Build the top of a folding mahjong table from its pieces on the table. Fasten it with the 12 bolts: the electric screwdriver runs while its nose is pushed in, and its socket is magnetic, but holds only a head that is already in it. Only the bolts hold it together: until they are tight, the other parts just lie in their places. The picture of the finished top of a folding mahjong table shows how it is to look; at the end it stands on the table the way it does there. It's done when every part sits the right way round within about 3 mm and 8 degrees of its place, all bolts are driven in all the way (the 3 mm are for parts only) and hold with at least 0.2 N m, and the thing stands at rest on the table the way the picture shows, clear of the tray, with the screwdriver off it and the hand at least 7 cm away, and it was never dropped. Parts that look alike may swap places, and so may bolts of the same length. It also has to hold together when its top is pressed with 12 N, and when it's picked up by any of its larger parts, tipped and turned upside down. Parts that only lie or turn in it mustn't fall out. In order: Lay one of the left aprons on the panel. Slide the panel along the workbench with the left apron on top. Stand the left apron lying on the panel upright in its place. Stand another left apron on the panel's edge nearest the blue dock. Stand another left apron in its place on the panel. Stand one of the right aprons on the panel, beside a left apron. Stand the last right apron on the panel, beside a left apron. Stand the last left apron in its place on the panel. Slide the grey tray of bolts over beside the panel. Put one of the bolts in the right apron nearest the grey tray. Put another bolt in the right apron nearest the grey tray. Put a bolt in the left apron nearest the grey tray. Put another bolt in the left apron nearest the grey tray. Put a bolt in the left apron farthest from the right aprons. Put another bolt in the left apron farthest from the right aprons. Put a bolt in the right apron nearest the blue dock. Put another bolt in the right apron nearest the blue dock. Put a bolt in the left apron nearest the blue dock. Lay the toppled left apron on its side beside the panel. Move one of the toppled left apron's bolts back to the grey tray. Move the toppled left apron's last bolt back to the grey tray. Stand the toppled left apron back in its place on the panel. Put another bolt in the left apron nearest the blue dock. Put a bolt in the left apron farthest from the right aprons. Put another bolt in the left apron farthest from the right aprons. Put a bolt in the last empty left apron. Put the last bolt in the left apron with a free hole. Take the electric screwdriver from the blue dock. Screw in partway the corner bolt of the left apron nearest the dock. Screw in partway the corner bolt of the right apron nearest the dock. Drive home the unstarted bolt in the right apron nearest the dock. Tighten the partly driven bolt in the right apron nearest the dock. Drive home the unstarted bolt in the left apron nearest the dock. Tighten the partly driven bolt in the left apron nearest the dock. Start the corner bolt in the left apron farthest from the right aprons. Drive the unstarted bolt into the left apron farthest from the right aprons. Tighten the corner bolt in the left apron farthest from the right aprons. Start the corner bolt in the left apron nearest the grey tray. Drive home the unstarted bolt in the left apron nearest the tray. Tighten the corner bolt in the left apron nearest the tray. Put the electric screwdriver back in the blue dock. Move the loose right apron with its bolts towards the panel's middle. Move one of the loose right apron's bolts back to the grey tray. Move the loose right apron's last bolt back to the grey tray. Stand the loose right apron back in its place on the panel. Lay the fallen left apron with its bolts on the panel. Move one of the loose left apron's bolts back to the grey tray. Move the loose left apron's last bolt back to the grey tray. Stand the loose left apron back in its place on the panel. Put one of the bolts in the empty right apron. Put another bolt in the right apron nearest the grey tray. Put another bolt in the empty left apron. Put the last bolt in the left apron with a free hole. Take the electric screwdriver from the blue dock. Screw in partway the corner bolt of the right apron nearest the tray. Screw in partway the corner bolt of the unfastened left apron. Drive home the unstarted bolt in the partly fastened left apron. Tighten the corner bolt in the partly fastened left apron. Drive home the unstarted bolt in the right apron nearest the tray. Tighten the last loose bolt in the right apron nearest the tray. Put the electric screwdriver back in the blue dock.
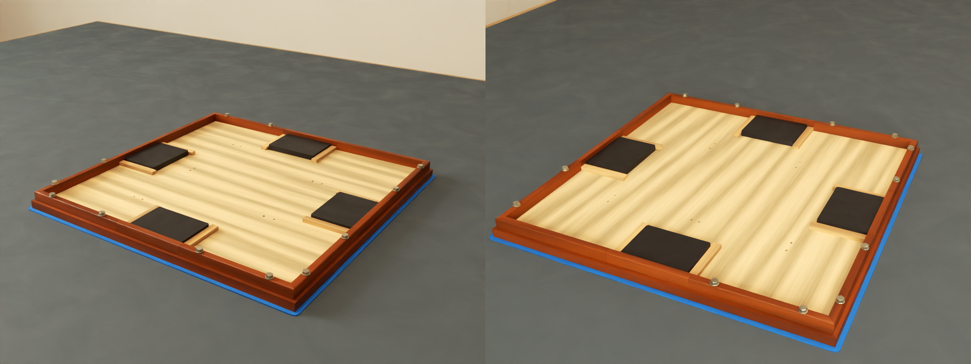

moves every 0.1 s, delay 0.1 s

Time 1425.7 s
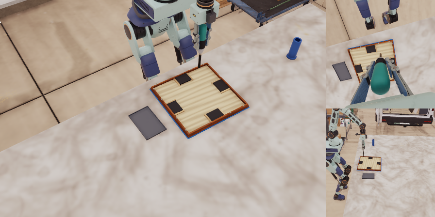C551 R533722511501600501582499557035e508601578

R450507482
R450509481
R451509482
R452509482
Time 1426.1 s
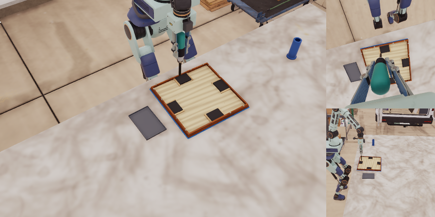C551 R511726503501600501583499556035e504603571

R458509484
R466510487
R478508491
R489505495
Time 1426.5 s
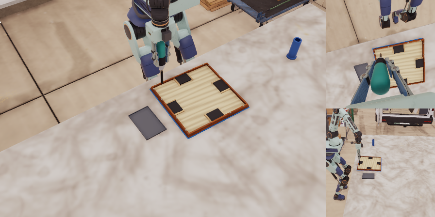C551 R494731497500600501583499556035e500606564

R496502499
hold
hold
hold
